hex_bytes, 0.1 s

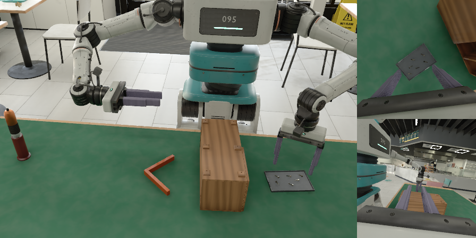R -62 546 900, 100 0 -10, -10 0 -100, 34. L 399 746 805, 0 100 0, -90 0 43, 106. Base. Camera 813, 1 57 82, 100 -1 0

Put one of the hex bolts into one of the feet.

800800800800800800BCB81C82180C7FF8016FE7C4800800800
